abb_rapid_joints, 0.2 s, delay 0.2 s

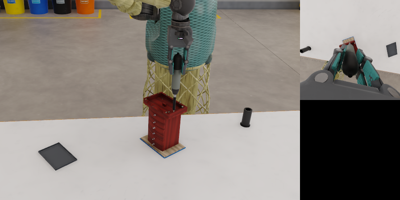R joints 119 30 71 98 -66 -83 57, 737 -43 392, 1 0 -100, 10 -100 0, 30. Torso joints 661. Base. Camera 1823 -93 854, -87 -4 -49, -6 100 3
MoveAbsJ [119.2,29.9,70.6,98.3,-66.2,-83.0,56.9], vmax, fine, tool0;
g_MoveTo 29.9;
Set_torso [661.5];
Set_base [0.0,0.0,0.0];

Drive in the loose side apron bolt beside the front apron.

MoveAbsJ [119.1,29.8,70.6,98.2,-66.2,-82.9,56.9], vmax, fine, tool0;
g_MoveTo 0.0;
Set_base [-0.1,0.0,0.0];
